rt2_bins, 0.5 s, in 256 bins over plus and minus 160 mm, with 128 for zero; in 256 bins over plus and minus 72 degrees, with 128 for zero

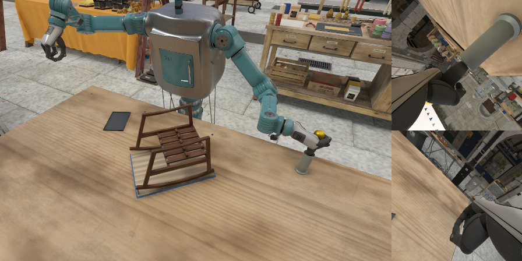R 541 -349 289, 0 0 -100, 100 0 0, 0, tips 18 42 106, 19 52 107, 6 45 65. L 350 756 161, -64 77 -2, -76 -64 -2, 0, tips 35 -63 103, 20 -36 69, 6 -36 68. Base. Camera 1086 590 678, -68 -34 -65, -46 89 1

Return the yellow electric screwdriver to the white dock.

0 128 128 128 128 128 128 255 128 128 128 128 128 128 128 128 128 129 128 123 128 128 128 255 128 128 128 128 128 128 127 128 129 128 128 128
